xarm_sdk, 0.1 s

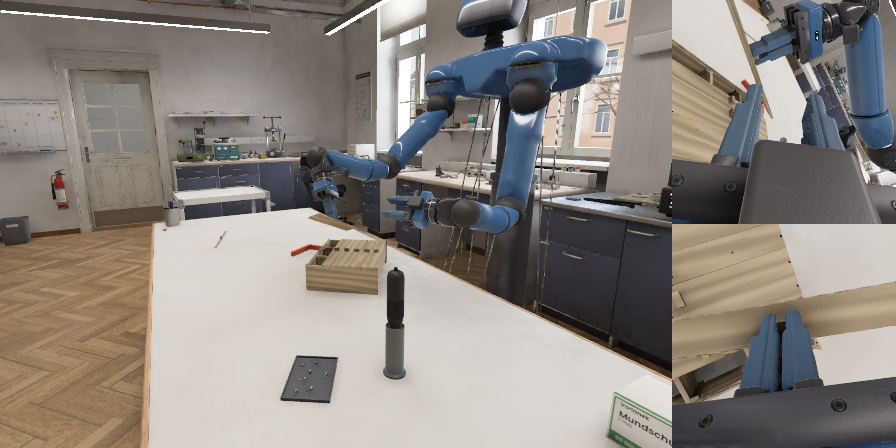R 670 -5 223, -1 50 -87, 70 63 35, 7. L 568 181 283, 47 -88 -2, -57 -33 75, 36. Base. Camera 1172 1148 501, -40 -89 -23, -91 41 -2
right.set_servo_cartesian([669.6, -5.4, 222.5, 158.2, -20.8, 140.0])
right.set_gripper_position(60)
left.set_servo_cartesian([567.9, 180.7, 282.6, 91.8, -40.9, 27.0])
left.set_gripper_position(322)
base.move(0.0, 0.0, 0.0)

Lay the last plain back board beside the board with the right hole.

right.set_servo_cartesian([665.2, -43.4, 186.6, 168.3, -11.1, 140.7])
right.set_gripper_position(0)
left.set_servo_cartesian([568.3, 180.6, 281.9, 91.7, -40.9, 27.0])
